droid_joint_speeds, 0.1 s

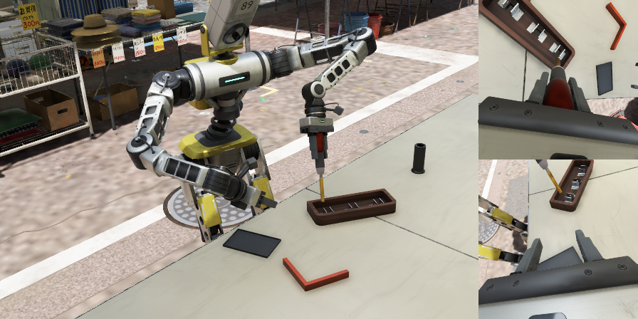R joints 65 39 -66 66 -58 82 -86, 505 -136 148, -20 77 -61, 97 25 1, 60. L joints 114 50 -123 134 -118 54 105, 406 135 175, 45 -22 -87, 14 -94 30, 34. Torso joints 391. Base. Camera 1668 -807 930, -80 41 -43, 48 87 -6

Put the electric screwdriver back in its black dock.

[0.00, 0.00, 0.00, -0.01, 0.00, 0.01, -0.01, 0.45, 0.34, 0.68, 0.07, -0.09, 0.87, 0.24, -0.39, 0.78, 0.000, 0.000, 0.000, 0.00]
